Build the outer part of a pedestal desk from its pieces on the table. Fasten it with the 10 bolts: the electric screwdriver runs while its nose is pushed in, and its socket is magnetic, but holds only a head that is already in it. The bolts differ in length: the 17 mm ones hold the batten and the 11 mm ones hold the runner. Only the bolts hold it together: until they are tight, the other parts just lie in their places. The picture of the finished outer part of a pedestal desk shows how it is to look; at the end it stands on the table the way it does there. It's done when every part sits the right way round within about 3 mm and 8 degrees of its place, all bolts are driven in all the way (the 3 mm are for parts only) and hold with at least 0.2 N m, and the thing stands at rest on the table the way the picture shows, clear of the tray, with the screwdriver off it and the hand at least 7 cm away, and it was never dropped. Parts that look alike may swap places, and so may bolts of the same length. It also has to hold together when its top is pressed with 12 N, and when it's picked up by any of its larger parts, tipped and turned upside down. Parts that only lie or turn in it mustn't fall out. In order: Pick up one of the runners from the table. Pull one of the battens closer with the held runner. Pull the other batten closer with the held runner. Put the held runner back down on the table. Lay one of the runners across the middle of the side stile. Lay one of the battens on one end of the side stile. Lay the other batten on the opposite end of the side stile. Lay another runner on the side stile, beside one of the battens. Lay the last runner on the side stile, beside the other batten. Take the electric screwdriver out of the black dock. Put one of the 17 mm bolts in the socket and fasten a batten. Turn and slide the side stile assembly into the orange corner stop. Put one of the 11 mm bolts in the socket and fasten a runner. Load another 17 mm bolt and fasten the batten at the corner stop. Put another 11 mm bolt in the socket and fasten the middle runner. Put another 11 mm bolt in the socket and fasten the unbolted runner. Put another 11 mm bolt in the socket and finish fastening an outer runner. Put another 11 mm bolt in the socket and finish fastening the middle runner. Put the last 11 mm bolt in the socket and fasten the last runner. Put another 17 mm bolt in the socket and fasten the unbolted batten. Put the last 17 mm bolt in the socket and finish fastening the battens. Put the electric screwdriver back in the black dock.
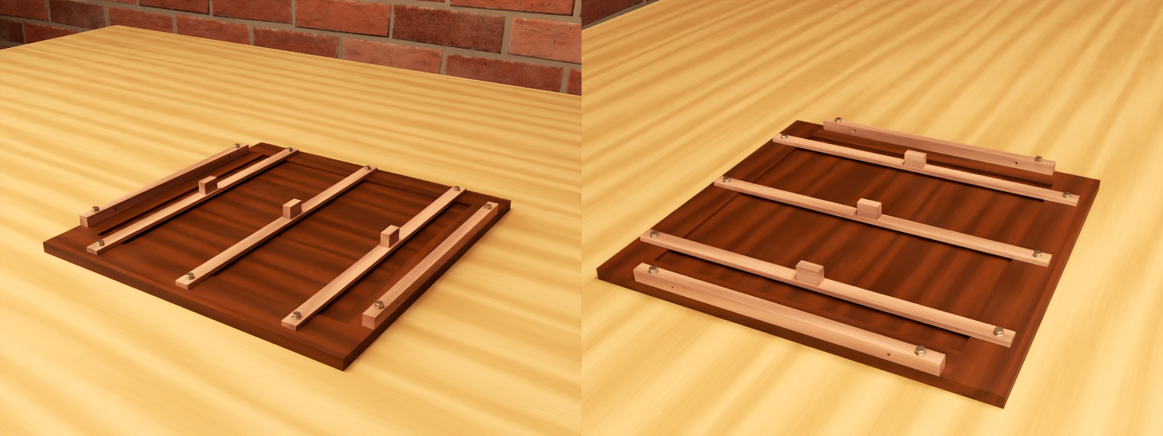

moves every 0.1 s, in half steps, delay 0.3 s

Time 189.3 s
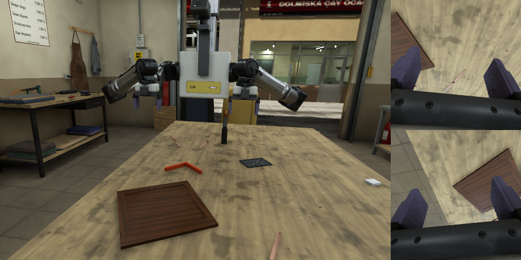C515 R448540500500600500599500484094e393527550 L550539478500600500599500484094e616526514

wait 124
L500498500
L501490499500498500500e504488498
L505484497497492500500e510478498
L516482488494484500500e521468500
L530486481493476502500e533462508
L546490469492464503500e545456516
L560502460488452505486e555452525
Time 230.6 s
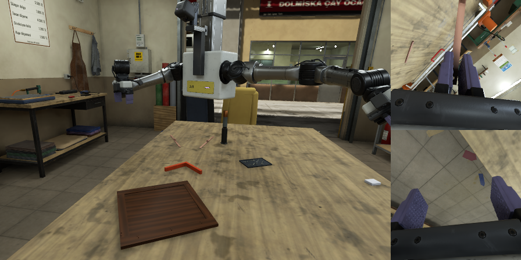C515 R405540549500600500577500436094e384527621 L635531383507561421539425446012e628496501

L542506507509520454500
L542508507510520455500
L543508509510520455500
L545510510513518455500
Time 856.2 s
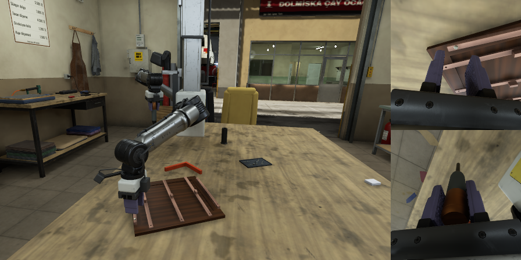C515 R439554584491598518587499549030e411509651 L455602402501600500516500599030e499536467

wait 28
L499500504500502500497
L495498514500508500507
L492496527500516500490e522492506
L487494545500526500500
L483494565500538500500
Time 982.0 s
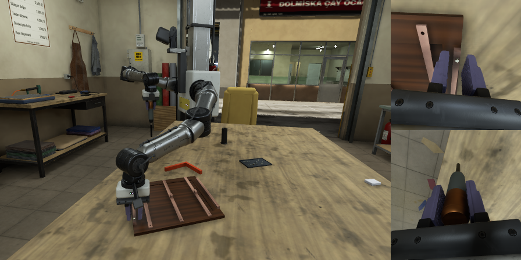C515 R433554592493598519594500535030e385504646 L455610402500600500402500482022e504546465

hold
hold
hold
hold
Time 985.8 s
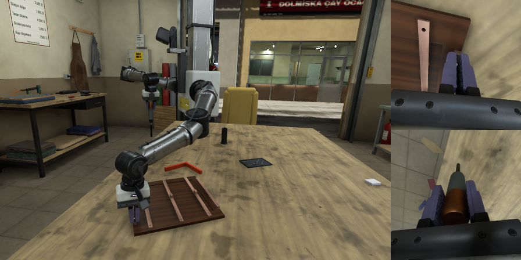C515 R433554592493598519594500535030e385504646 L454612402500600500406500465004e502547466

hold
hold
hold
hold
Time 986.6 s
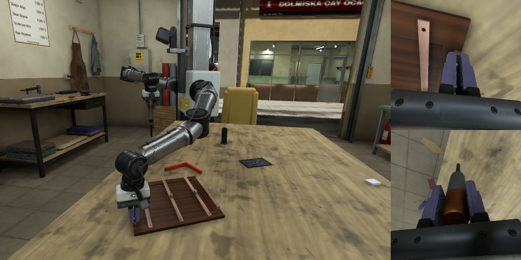C515 R433554592493598519594500535030e385504646 L454612402500600500406500465004e502547466

hold
hold
L500500500500496500500
L500500500500484500500
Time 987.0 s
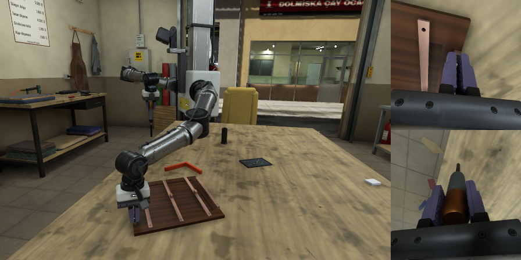C515 R433554592493598519594500535030e385504646 L454612402500600500406500465004e502547466

L500500500500472500500
L500500500500468500500
L500500500500466500500
L500500500500466500500
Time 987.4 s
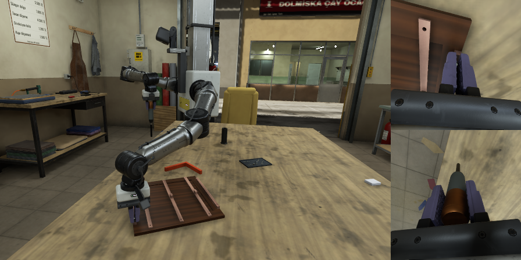C515 R432554592493598519594500535030e385504646 L454612402500600500409500458004e502547466

L500500500500466500500
L500500500500468500500
L500500500500468500500
L500500500500468500500
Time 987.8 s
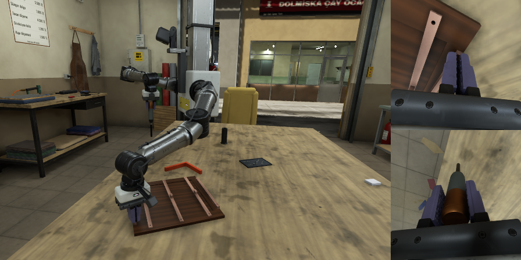C515 R432554592493598519594500535030e385504646 L454612402500600500421500438004e502548466

L501500499500468500500
L501500499500468500500
L500500500500466500500
L500500500500468500500
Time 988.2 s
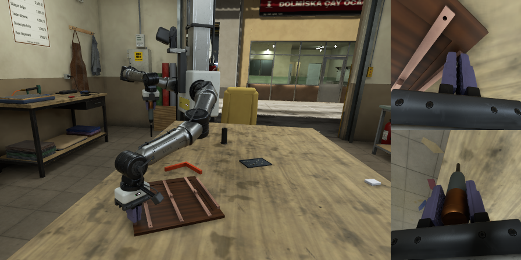C515 R432554591493598519594500535030e385504646 L454612402500600500438500422005e502548466

L500500500500468500500
L500500500500508500500
hold
hold
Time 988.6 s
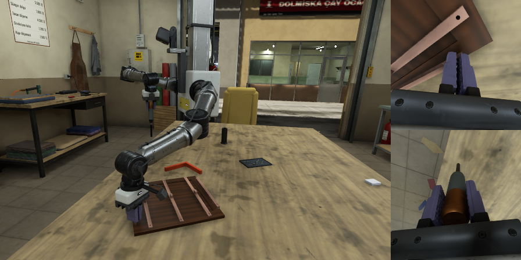C515 R433554591493598519594500535030e385504646 L454612402500600500458500409004e502548466

hold
hold
L500500500500500500514
L500500500500500500507
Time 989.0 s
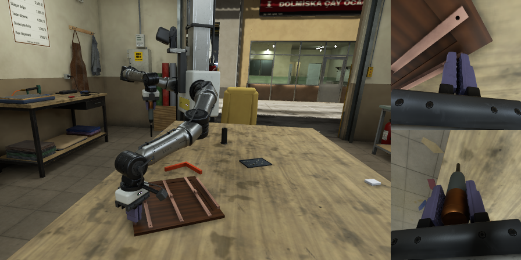C515 R433554591493598519594500535030e385504646 L454612402500600500452500412004e502548466

hold
hold
hold
hold
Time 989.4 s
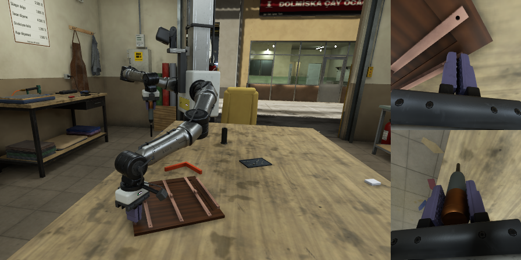C515 R433554592493598519594500535030e385504646 L454612402500600500452500412010e502548466

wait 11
L500500500500504500500
L500500500500522500500
L500500500500542500500
L500500500500550500500
L500500500500552500500
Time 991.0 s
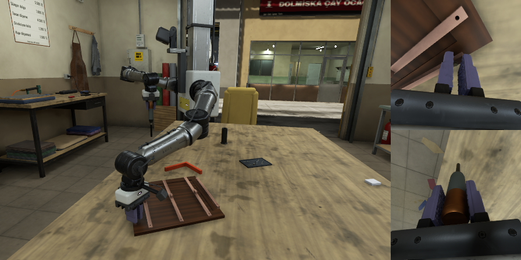C515 R433554592493598519594500535030e385504646 L454612402500600500447500415011e502548466

L500500500500552500500
L499500499500548500500
L499500499500528500500
L497500500500510500500
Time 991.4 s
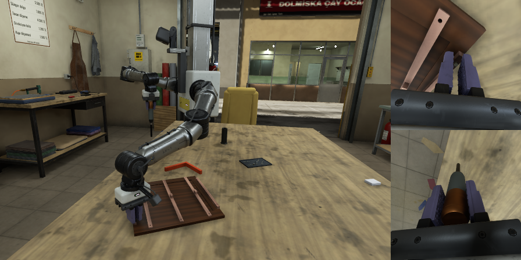C515 R433554592493598519594500535030e385504646 L454612402500600500420500440011e502548466

hold
hold
hold
hold
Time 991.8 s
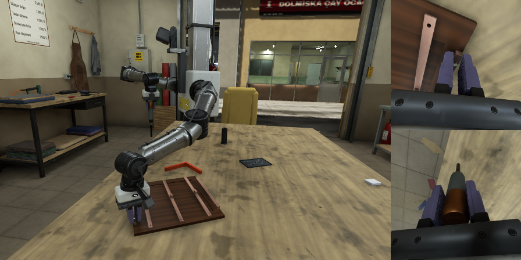C515 R433554592493598519594500535030e385504646 L454612402500600500413500451011e501548466

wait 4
L500498500500500500489
hold
hold
L500500500
hold
hold
hold
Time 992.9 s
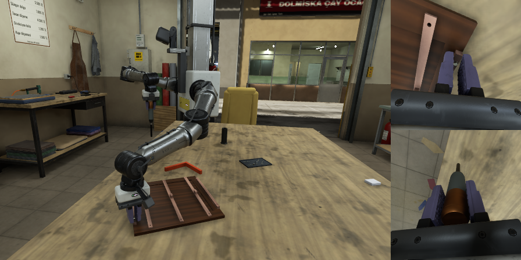C515 R433554592493598519594500535030e385504646 L454612402500600500413500451005e502548466

hold
hold
hold
hold
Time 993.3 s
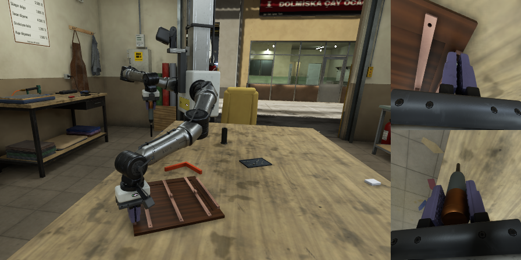C515 R433554592493598519594500535030e385504646 L454612402500600500413500451004e502548466

hold
hold
hold
hold
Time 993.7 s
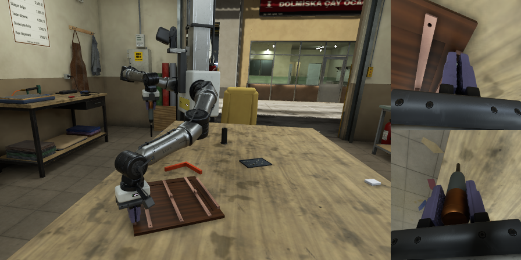C515 R433554592493598519594500535030e385504646 L454612402500600500413500451004e502548466

hold
hold
hold
L500500500500500500500
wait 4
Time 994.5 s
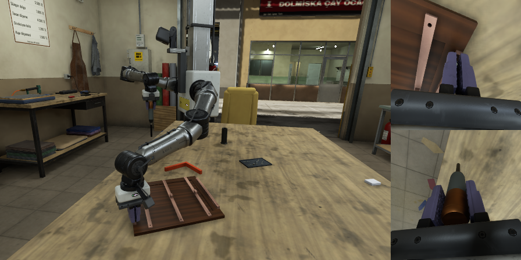C515 R433554591493598519594500535030e385504646 L454612402500600500413500451004e502548466

hold
hold
hold
hold
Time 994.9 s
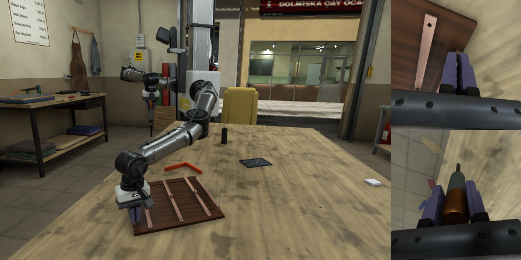C515 R433554591493598519594500535030e385504646 L454612402500600500413500451004e502548466

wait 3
L500500500500494500500
L500500500500484500500
L500500500500478500500
L500500500500476500500
L500500500500476500500
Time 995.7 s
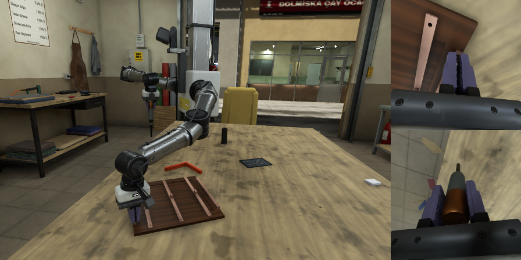C515 R432554591493598519594500535030e385504646 L454612402500600500415500447004e502548466

L500500500500476500500
L500500500500478500500
L500500500500478500500
L500500500500476500500
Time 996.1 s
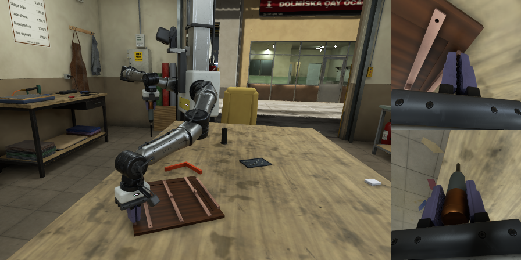C515 R432554591493598519594500535030e385504646 L454612402500600500425500434005e502549466

L500500500500476500500
L500500500500478500500
L500500500500478500500
L500500500500478500500
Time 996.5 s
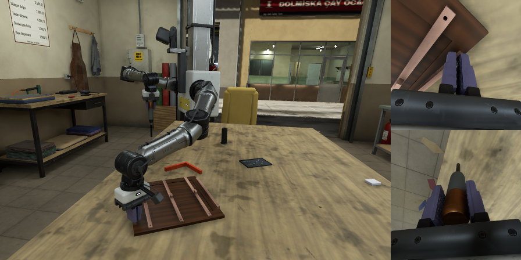C515 R432554591493598519594500535030e385504646 L454612402500600500437500422005e502549466

L500500500500478500500
L500500500500478500500
L500500500500476500500
L500500500500476500500
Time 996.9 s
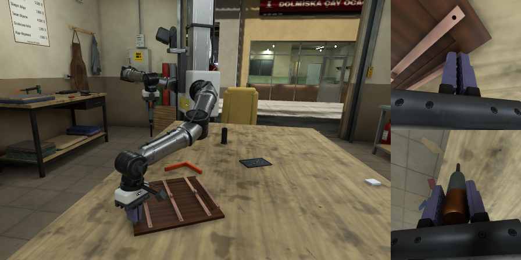C515 R433554592493598519594500535030e385504646 L454612402500600500450500413005e502549466

L500500500500478500500
L500500500500478500500
L500500500500478500500
L500500500500502500500
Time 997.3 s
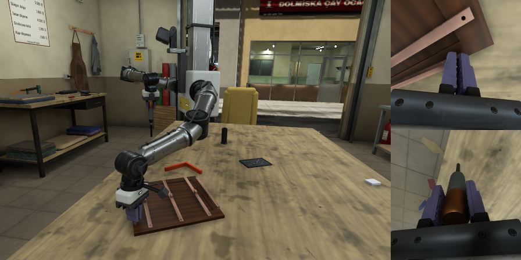C515 R432554591493598519594500535030e385504646 L454612402500600500465500406004e502549466

L500500500500510500500
hold
hold
hold
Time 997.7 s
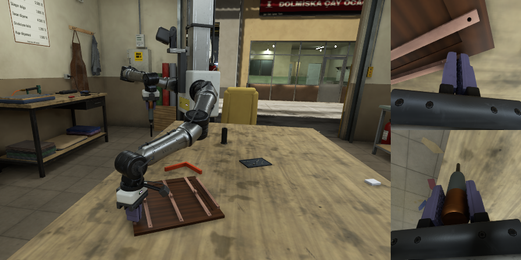C515 R433554592493598519594500535030e385504646 L454612403500600500469500405004e502549466

L500500500500502500514
L500500500500502500507
L500500500500500500500
hold
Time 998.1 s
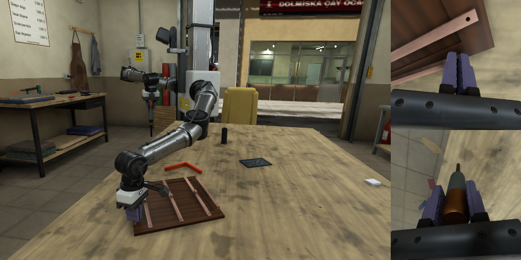C515 R433554592493598519594500535030e385504646 L454612403500600500469500405004e502549466

hold
hold
hold
hold
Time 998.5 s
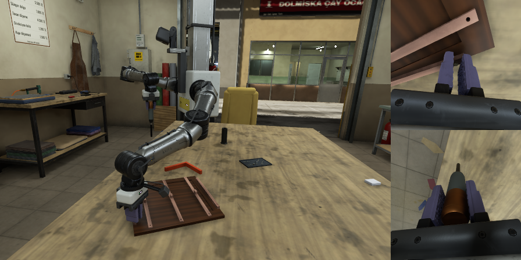C515 R433554592493598519594500535030e385504646 L454612403500600500469500405011e502549466

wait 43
L499502499500500500489
hold
hold
hold
L500500500
hold
hold
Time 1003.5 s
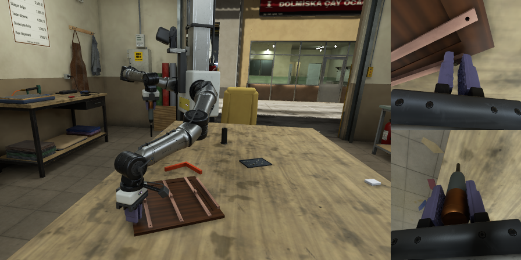C515 R432554592493598519594500535030e385504646 L454612403500600500469500405006e501549466

hold
hold
hold
hold
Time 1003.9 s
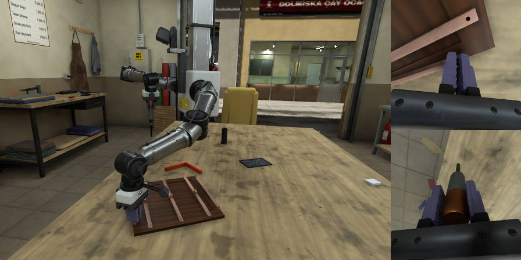C515 R433554592493598519594500535030e385504646 L454612403500600500469500405005e501549466

hold
L500500500500496500500
L500500500500484500500
L500500500500474500500
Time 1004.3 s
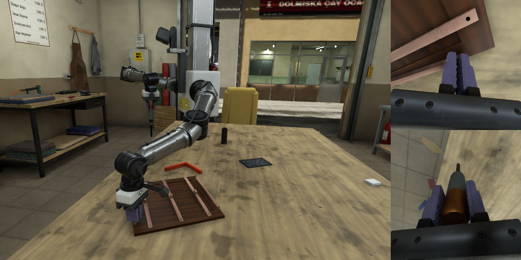C515 R433554592493598519594500535030e385504646 L454612403500600500469500405005e501549466

L500500500500472500500
L500500500500472500500
L500500500500470500500
L500500500500470500500
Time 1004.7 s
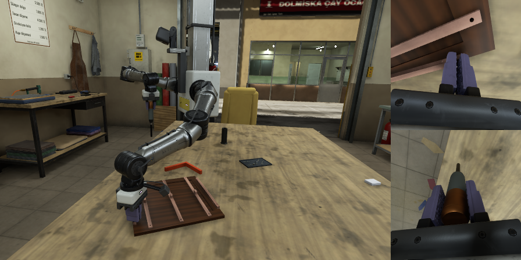C515 R432554592493598519594500535030e385504646 L454612403500600500481500402004e501549466

L500498500500470500500
L500500500500470500500
L500500500501470501500
L500500500501470501500
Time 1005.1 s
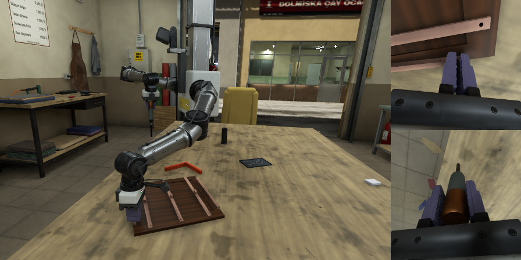C515 R433554592493598519594500535030e385504646 L454612403500600500501500400005e501550466

L500500500500470500500
L500500500500470500500
L500500500500470500500
L500500500500470500500
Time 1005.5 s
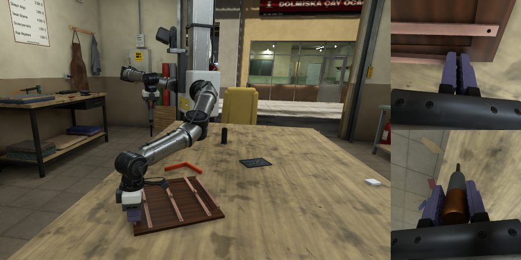C515 R432554591493598519594500535030e385504646 L454612403500600501522501403005e501550467

L500500500500470500500
L500500500500470500500
L500500500500472500500
L500500500500472500500
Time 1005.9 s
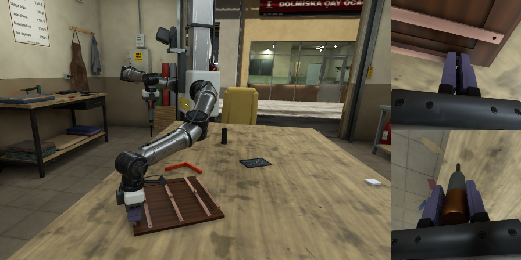C515 R433554592493598519594500535030e385504646 L454612403500600500542500409005e501550467

L499500499500472500500
L499500499500476500500
hold
hold
